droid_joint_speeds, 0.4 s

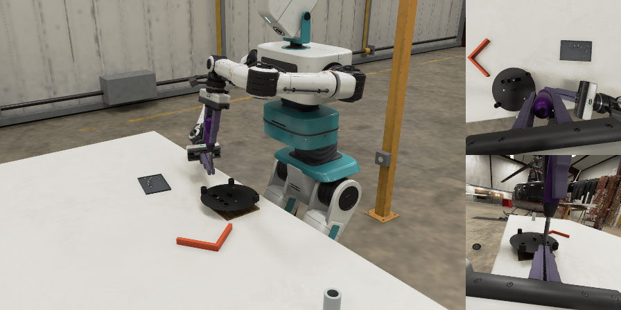R joints 10 62 -54 106 -16 34 -127, 368 -99 76, 29 94 -15, 95 -30 -1, 2. L joints 98 -3 -89 96 -92 92 -78, 374 -89 206, 18 1 -98, 5 -100 -1, 33. Torso joints 354. Base. Camera 1081 1237 751, -48 -79 -38, -85 52 -2

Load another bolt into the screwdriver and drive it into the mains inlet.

[0.00, 0.00, 0.00, 0.00, 0.00, 0.00, 0.00, 1.00, 0.02, 0.00, 0.02, -0.01, 0.02, 0.02, -0.01, 0.82, 0.000, 0.000, 0.000, 0.000]
